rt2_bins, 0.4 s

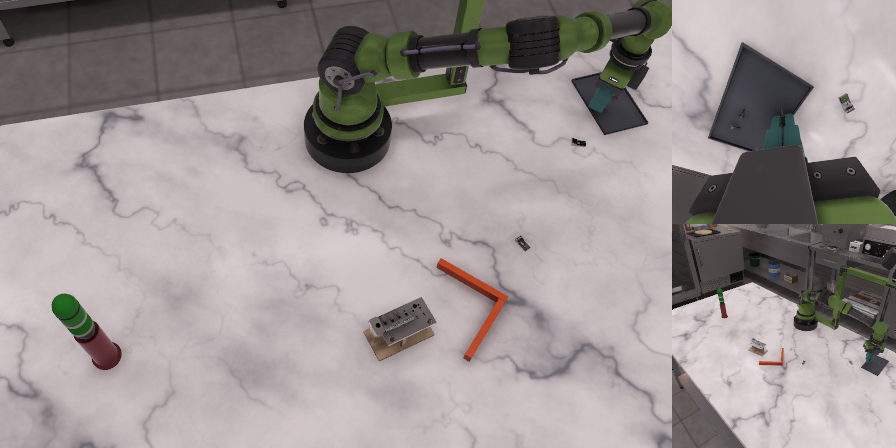R 32 505 28, -1 -8 -100, 72 -69 5, 6. Camera 816 -187 1096, -49 10 -86, 20 98 0

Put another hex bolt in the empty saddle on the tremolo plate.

0 146 95 152 110 158 143 255
